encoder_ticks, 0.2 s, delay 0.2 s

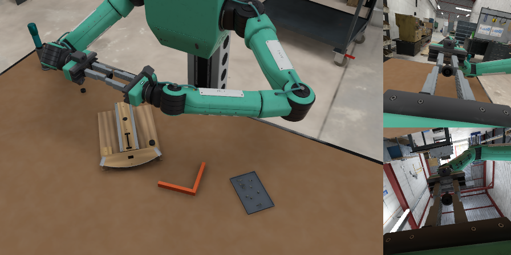R joints 52 31 -36 104 -62 52 -44, 579 -14 343, 0 100 0, -100 0 0, 21. L joints 79 45 -75 104 -19 34 -76, 579 15 341, 0 -100 0, -100 0 -1, 33. Torso joints 547. Base. Camera 1225 630 1034, -60 -33 -73, -47 88 0
2641,2397,1633,3233,1346,2634,1543,21,2941,2564,1191,3234,1836,2430,1188,33,547,0,0,2048

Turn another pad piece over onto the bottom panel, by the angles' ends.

2639,2402,1638,3233,1352,2640,1540,16,2911,2637,1234,3218,1856,2524,1172,33,547,0,0,2048
